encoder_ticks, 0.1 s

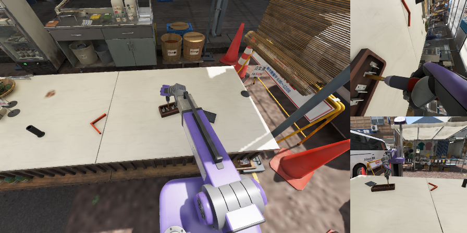R joints -9 82 102 29 -37 -98, 763 155 929, 62 -22 -75, 25 96 -7, 2, tips 15 39 119, 21 56 121, 4 55 121, -12 55 119, -27 57 107. Torso joints 683. Base. Head -5 54. Camera 30 165 1653, 58 -5 -81, -9 -100 0
1946,2976,102,2379,1625,930,2,15,39,119,21,56,121,4,55,121,-12,55,119,-27,57,107,683,0,0,2048,1991,2662

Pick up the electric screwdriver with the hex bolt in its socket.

1946,2977,102,2378,1623,932,0,13,46,116,21,53,120,4,55,121,-12,55,119,-27,57,108,683,0,0,2048,1990,2662
